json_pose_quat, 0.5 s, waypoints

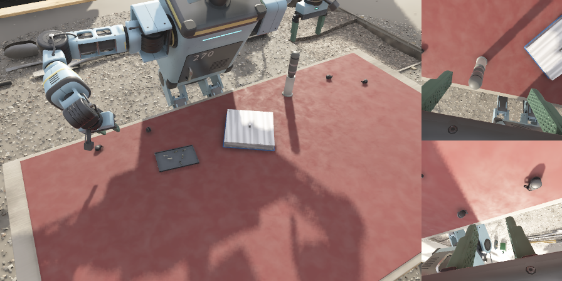R 263 -506 110, -41 39 -82, -40 -89 -22, 41. L 339 267 327, 0 0 -100, 0 -100 0, 110. Base. Camera 1199 -614 909, -63 35 -70, 48 88 1
{"right": {"position": [0.263, -0.506, 0.110], "rotation": [0.162, -0.939, 0.172, 0.250], "gripper": 0.041}, "left": {"position": [0.339, 0.267, 0.327], "rotation": [0.000, -1.000, 0.000, -0.002], "gripper": 0.110}, "base": [0.000, 0.000, 0.000]}

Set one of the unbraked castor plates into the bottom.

{"right": {"position": [0.230, -0.573, 0.052], "rotation": [0.121, -0.879, 0.341, 0.312]}, "left": {"rotation": [0.002, -1.000, 0.000, -0.003]}}
